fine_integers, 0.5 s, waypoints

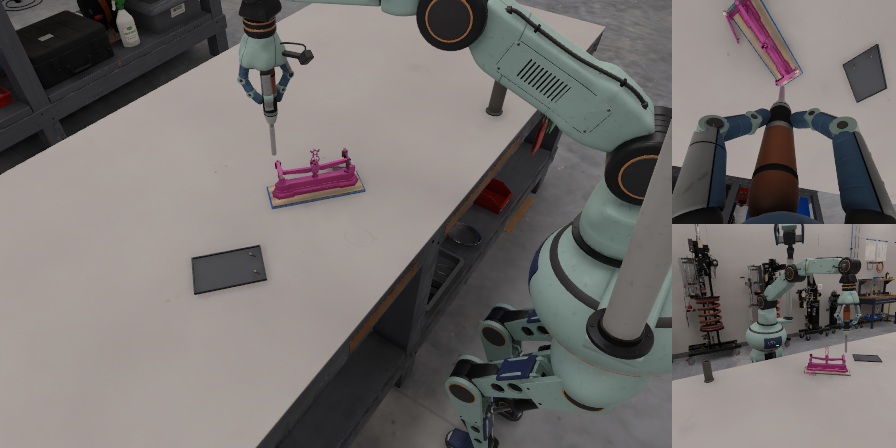R 642 148 257, 2 0 -100, 22 98 1, 22, tips 0 -25 144, 15 7 142, -15 7 142. Base. Camera -11 782 836, 41 -55 -73, -80 -60 -1
64236,14814,25718,3391,30995,95,2248,0,-2500,14418,1479,736,14182,-1462,699,14242,0,0,0

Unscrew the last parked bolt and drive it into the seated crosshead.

62924,12726,27397,13142,28213,370,745,-100,300,12818,-321,-770,12872,448,-1290,12542,-1,15,0
